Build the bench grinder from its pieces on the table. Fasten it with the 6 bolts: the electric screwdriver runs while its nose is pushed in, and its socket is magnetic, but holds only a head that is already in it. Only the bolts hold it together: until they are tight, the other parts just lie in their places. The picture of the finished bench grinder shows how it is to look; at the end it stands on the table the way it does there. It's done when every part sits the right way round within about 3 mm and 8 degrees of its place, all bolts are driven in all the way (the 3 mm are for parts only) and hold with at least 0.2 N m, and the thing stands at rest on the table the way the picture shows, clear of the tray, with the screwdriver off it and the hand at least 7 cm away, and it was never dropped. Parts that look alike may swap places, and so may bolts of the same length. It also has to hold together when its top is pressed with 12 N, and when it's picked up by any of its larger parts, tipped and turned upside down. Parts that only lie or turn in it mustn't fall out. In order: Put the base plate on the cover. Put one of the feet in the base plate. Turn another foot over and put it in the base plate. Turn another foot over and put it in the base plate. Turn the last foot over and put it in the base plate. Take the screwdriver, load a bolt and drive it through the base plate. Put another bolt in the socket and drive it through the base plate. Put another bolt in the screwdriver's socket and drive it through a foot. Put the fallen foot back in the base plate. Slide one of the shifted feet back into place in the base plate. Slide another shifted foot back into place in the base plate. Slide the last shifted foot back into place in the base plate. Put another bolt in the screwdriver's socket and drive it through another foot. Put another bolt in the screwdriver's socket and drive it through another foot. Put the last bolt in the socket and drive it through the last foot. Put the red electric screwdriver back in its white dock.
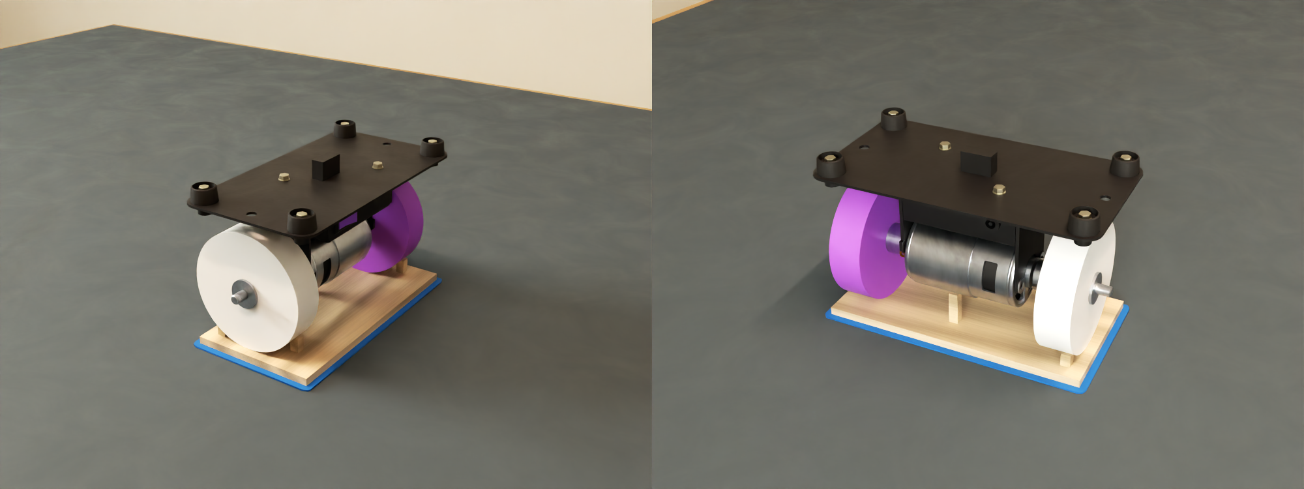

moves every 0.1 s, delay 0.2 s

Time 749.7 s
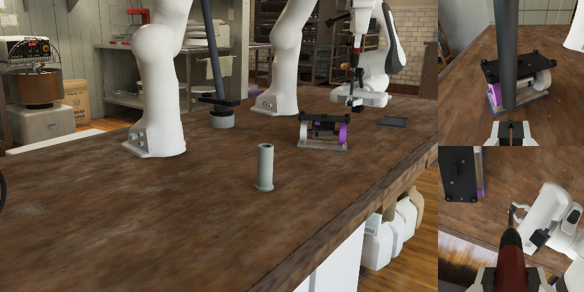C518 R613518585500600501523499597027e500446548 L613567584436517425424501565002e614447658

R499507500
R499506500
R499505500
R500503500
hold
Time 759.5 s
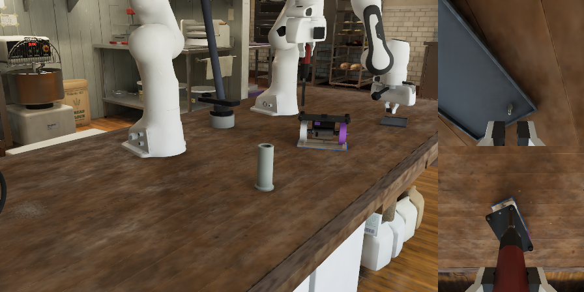C518 R569524570500600501565499576027e457431553 L678589649500600499457501590011e614446664

hold
hold
hold
hold
hold
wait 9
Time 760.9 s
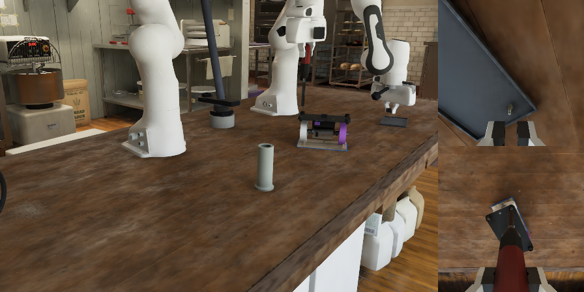C518 R569524570500600501565499576027e457431553 L678589649500600499457501590011e614446664

hold
hold
hold
hold
hold
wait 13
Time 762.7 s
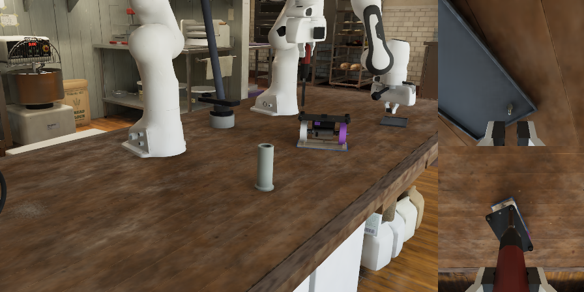C518 R568524570500600501565499576027e457431553 L678589649500600499457501590011e614446664

hold
hold
hold
hold
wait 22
R500501500 L500502500
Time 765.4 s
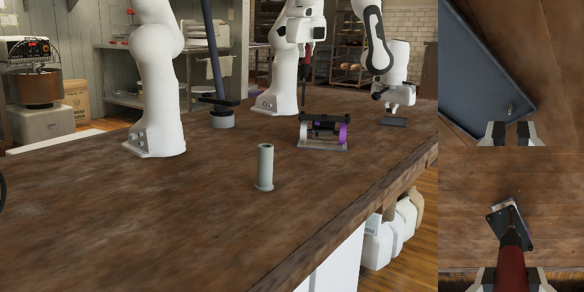C518 R569524570500600501565499576027e457431553 L678589649500600499457501590011e614446664

R501503500 L500505500
R501505500 L500508500
R501505500 L501508500
R500503500 L500508500
R500501500 L500506500
R501500500 L500504500
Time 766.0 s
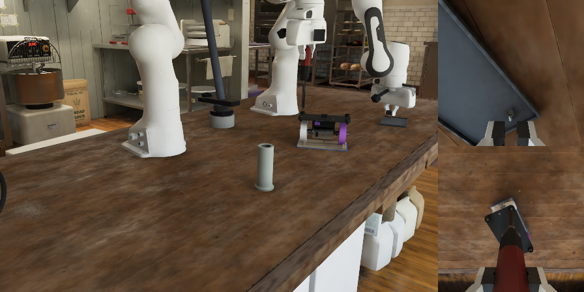C518 R569526570500600501565499576027e459431553 L678592649500600499457501590011e617448663

R500501500 L500502500
R500501500 L500502500500500500497
L500501500500500500506
R500500500
R500501500
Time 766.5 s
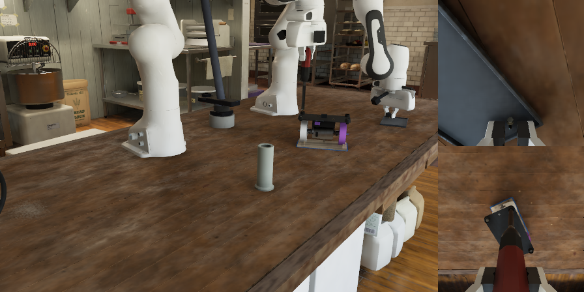C518 R569527570500600501565499576027e459431553 L678594649500600499457501590011e618449663

L500499500500500500497
hold
L499500499
L497504497500500501508
L500500500500500500500
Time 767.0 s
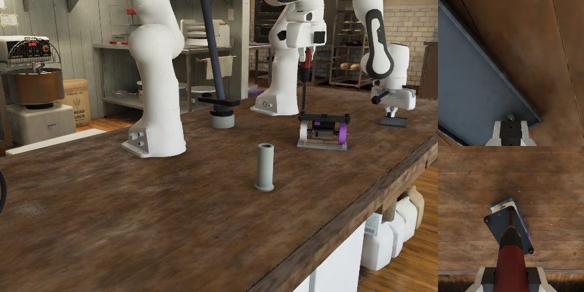C518 R569527570500600501565499576027e459431553 L678594649500600499457501590000e618449663

hold
hold
hold
hold
hold
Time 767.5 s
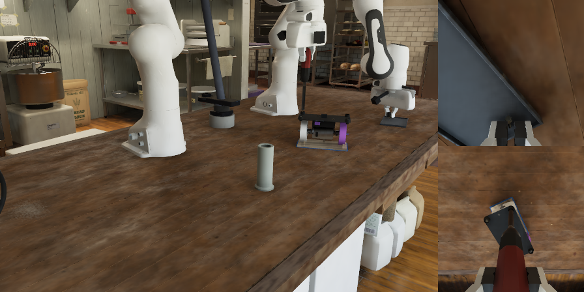C518 R569527570500600501565499576027e459431553 L678593648500600499457501590006e618449663

hold
hold
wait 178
L500500500500500500505
R500500500 L500498500
R500501500 L500497500500499500500
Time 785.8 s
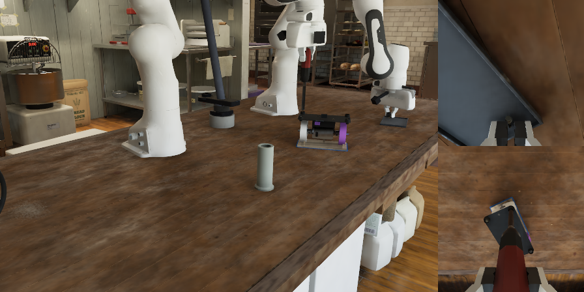C518 R569527570500600501565499576027e459431553 L678593648500600499457501590006e618449663

L500498499500496500500
R500501499 L500500499500493500500
L499500499500488500500
R500501500 L499500499500485500500
L499500498500487500500
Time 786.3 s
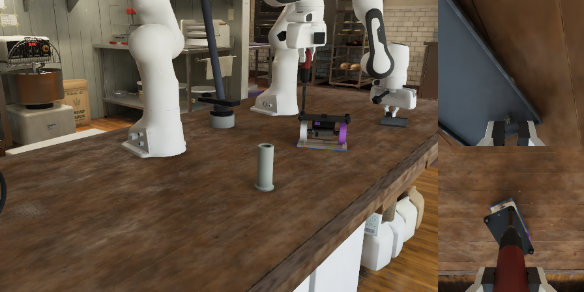C518 R569528570500600501565499576027e460431553 L678593648500600499450501587011e617448662

L500500498500492500500
R500500500 L500500499500497500500
R500501500 L500501500
L500503500
R501501500 L500505499
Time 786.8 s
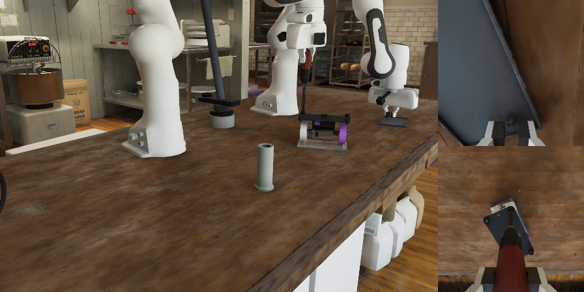C518 R569528570500600501565499576027e460431553 L678593648500600499437501577011e616448661

L500505500
R500501501 L500503500
R499501502 L500502500
R498501502 L500501500500500500497
R498501500 L500501500
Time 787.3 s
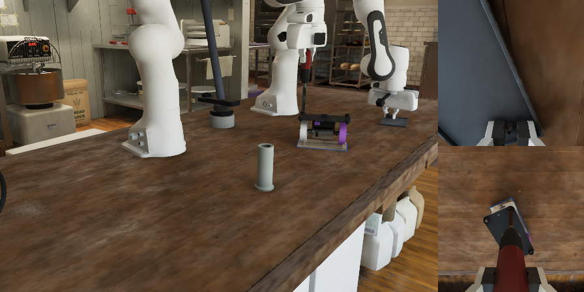C518 R569528571500600500566499576027e460431553 L678595647500600499437501577011e618450660

R498501498 L500500500500500500506
R500501498 L500500500500500500497
R501501498
R501501499
R501501500 L500500499
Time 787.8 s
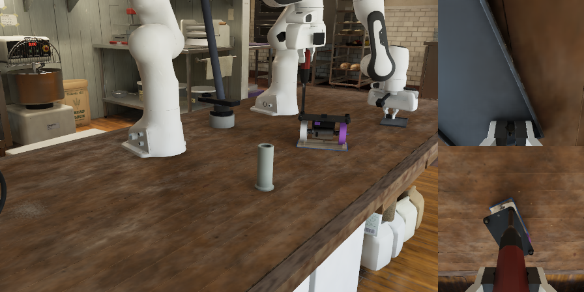C518 R569528570500600501565499576027e460431553 L678595648500600499436501577006e618450660

L500500497500500500506
L499500495
L499500495
L499500495
L500500495
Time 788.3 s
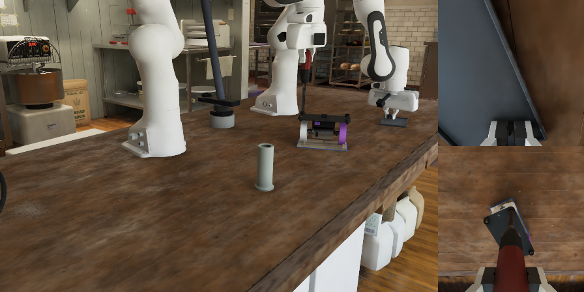C518 R569529570500600501565499576027e460431553 L678595646500600499436501577006e618450659

L499500494
L499500494
L499500495
hold
L500500500500500500514
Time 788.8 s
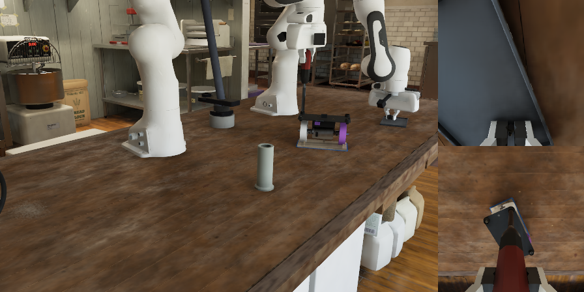C518 R569529570500600501565499576027e460431553 L677595643500600499437501577006e617450658

L500500500500500500505
hold
hold
hold
hold
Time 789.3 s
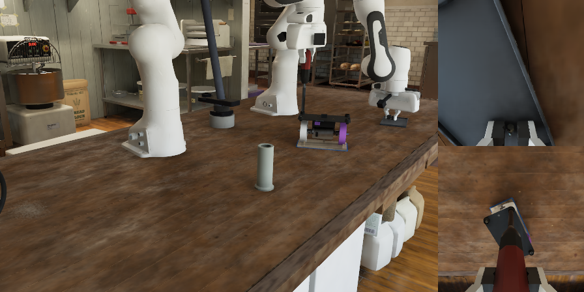C518 R569529570500600501565499576027e460431553 L677595643500600499437501577011e617450658

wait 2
L500499500
L500497500
L500495501
L501495502
L503496503
L504497503
L505496504
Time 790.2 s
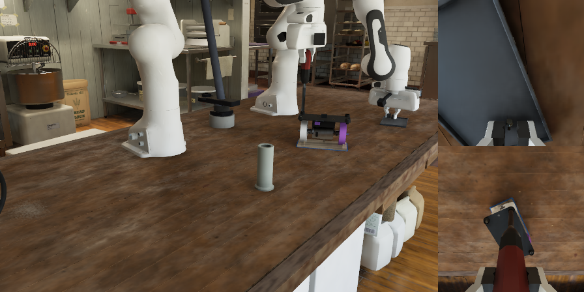C518 R569529570500600501565499576027e460431553 L677593643500600499437501577011e616449658

L504496503
L503497503
L502498501
hold
hold
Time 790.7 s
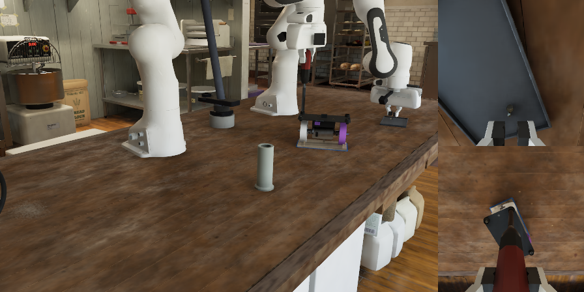C518 R569529570500600501565499576027e460431553 L679592645500600499437501577011e616448659

hold
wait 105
R500502500
R500504500
R500505500
R500505500
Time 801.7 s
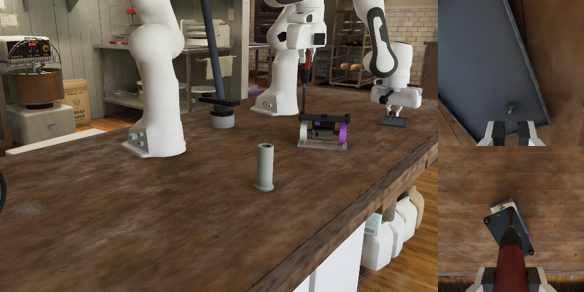C518 R569529570500600501565499576027e460431553 L680591645500600499437501577011e616448659

hold
R500505500
hold
R500505500
R500505500
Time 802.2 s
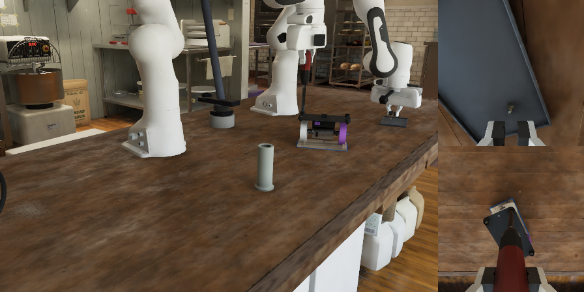C518 R569530570500600501566500576027e461431553 L680591645500600499437501577011e616448659

hold
R499506500
hold
hold
hold
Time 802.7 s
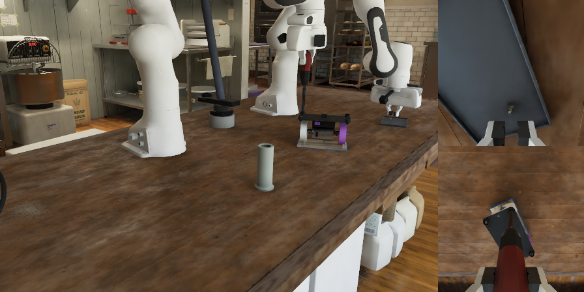C518 R569530571500600500566500576027e461431553 L680591645500600499437501577011e616448659

hold
hold
R500506500
hold
hold
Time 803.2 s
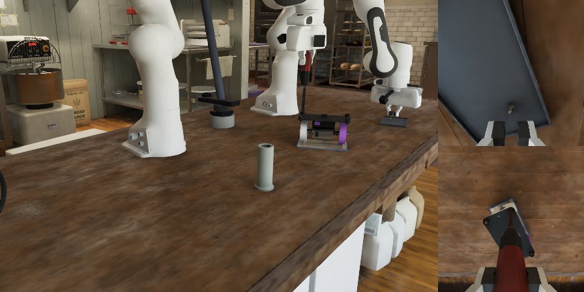C518 R569530571500600500566500576027e461431553 L680591645500600499437501577011e616448659

hold
hold
hold
hold
hold
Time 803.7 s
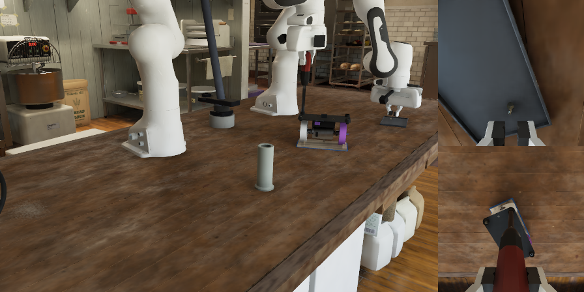C518 R569530571500600500566500576027e461431553 L680591645500600499437501577011e616448659

hold
hold
hold
R500505500
R500506500
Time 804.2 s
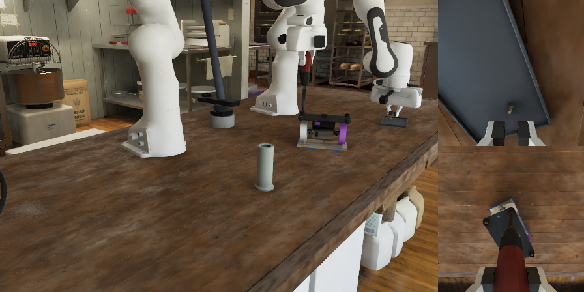C518 R569530571500600500566500576027e461431553 L680591645500600499437501577011e616448659

hold
hold
hold
hold
hold
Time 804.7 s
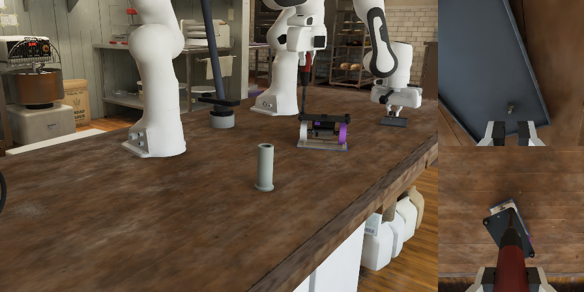C518 R569531571500600500565500576027e462431552 L680591645500600499437501577011e616448659

hold
R499506499
hold
hold
R500505500
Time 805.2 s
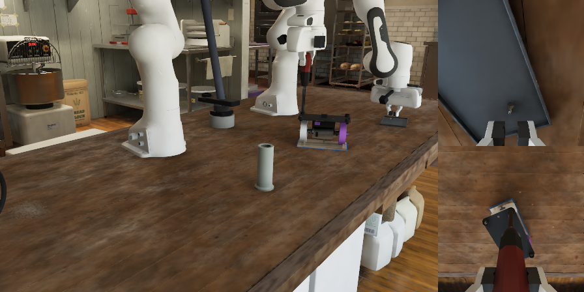C518 R569531571500600501565500576027e461431553 L680591645500600499437501577011e616448659

hold
hold
hold
R500506500
hold
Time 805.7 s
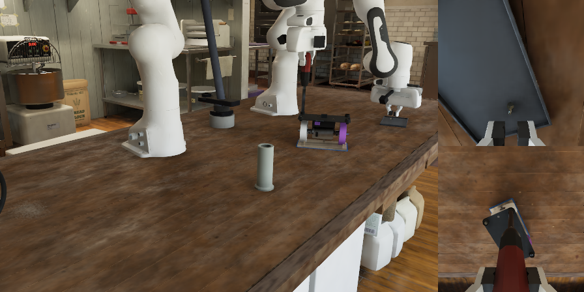C518 R569531571500600501565500576027e461431553 L680591645500600499437501577011e616448659

hold
hold
hold
hold
hold
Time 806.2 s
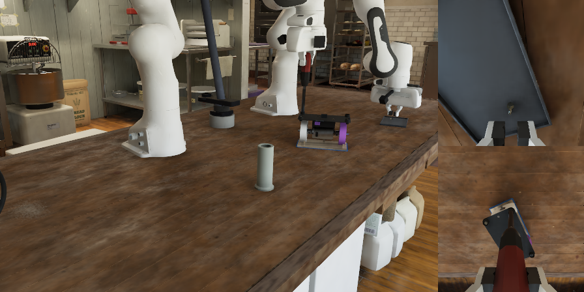C518 R569531571500600500565500576027e462431552 L680591645500600499437501577011e616448659

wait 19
R499504500 L500501500
R499500500 L500503500500502500500
R499495500 L500505499500504500500
R500492499 L500507499500504500500
R500490499 L500507499500503500500
R501484499 L500505500
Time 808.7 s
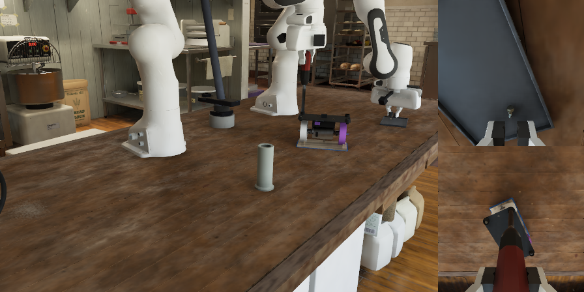C518 R569530570500600501565499576027e460431553 L680593645500600499439501580011e616449659

R501483500 L500503500
R501485500 L500503500
R501489500
L500501500
L500501500
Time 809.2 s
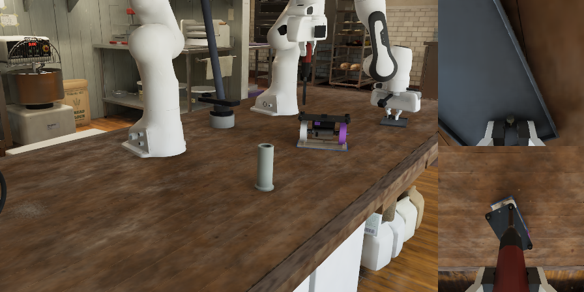C518 R569523570501600501565499576027e457431553 L680595645500600499441501581011e618451659

hold
L500501500500500500497
L500501500500500500506
hold
L500501499500500500497
L500501500
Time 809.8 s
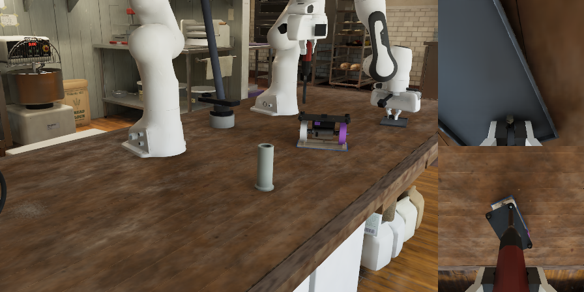C518 R569522570500600501565499576027e457431553 L680595645500600499441501581006e619451659

L500501500500500500497
hold
hold
hold
hold
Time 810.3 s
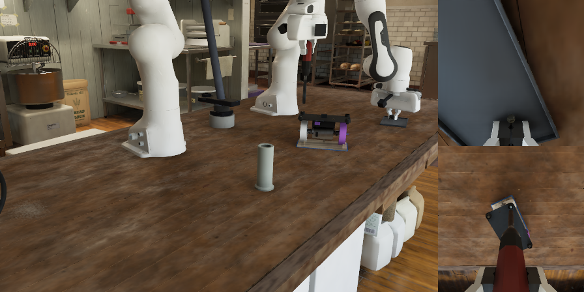C518 R569522570500600501565499576027e457431553 L680595645500600499441501581002e619451659

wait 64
L500500500
L500495500
L499487499
L496476496499499500500
L489469491499499501500
L479468482498498503500
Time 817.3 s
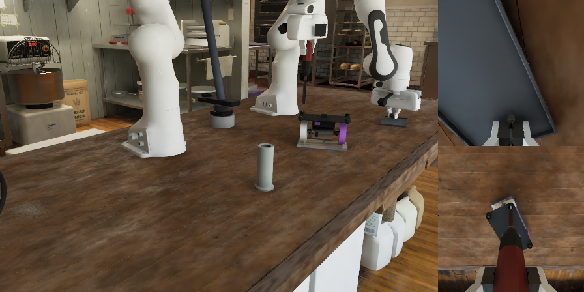C518 R569522570500600501565499576027e457431553 L679593644500600499441501580002e617449659

L470472475496497504500
L465478471494496506500
L463483470492496508500
L463487469489497511500
L464490470487497512500
